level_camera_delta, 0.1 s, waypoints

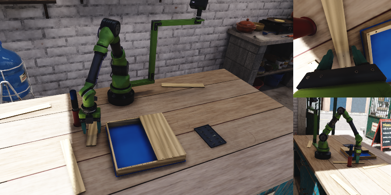R -236 722 791, 0 100 0, 99 0 13, 60. Camera 751, 3 55 84, 100 -5 0

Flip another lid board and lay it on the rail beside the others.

R500511502500500500500
